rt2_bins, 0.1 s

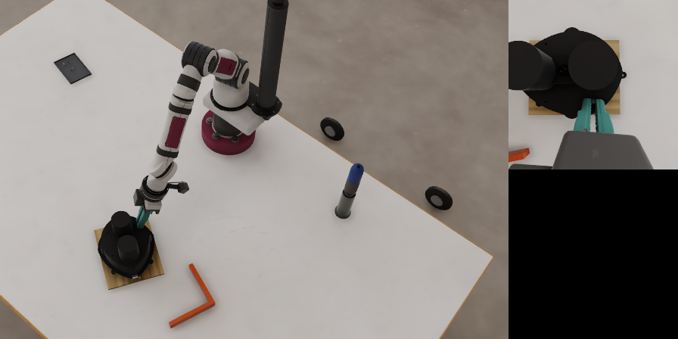R 438 53 83, 25 -17 -95, -61 -80 -2, 6. Camera 989 764 1655, -47 -31 -83, -63 78 6

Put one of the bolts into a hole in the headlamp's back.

0 128 128 128 128 128 128 188
